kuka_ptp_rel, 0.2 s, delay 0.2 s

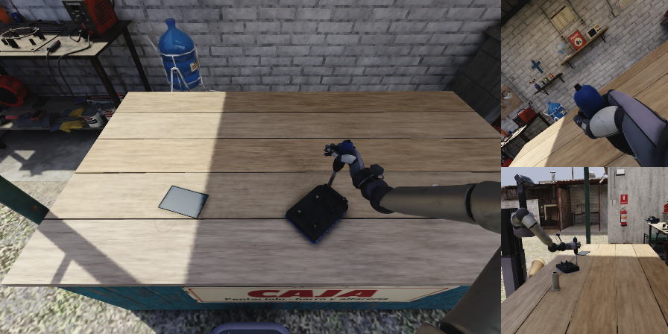R joints 119 52 11 97 -72 54 91, 585 -234 204, 50 87 -2, 87 -50 0, 0, tips 12 40 101, 18 39 104, 4 39 102, -10 36 99. Torso joints 754. Base. Head 0 50. Camera 127 -2 663, 64 0 -77, 0 -100 0

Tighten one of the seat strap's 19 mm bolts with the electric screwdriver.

PTP_REL {A1 -0.23, A2 0.03, A3 0.02, A4 0.00, A5 -0.02, A6 0.19, A7 -0.09}
